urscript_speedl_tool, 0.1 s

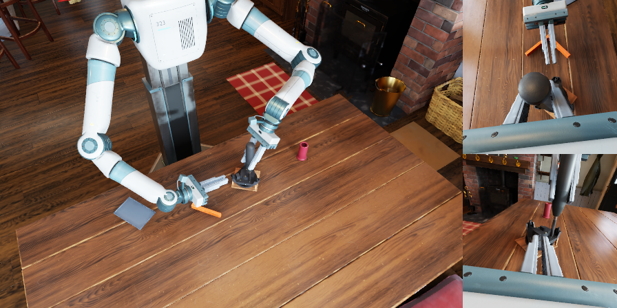R -51 1124 844, 80 24 55, 56 1 -83, 9. L 50 1041 864, -40 87 -29, -57 1 82, 37. Base. Camera 1220, -1 75 66, 100 2 0

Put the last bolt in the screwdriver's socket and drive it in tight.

speedl(in_tool([0.000, 0.000, 0.000, 0.00, 0.00, 0.00]), a=5) # right
rq_move(236) # right
speedl(in_tool([-0.004, 0.000, 0.005, 0.00, 0.00, 0.00]), a=5) # left
rq_move(255) # left
set_base([0.000, 0.000, 0.00])
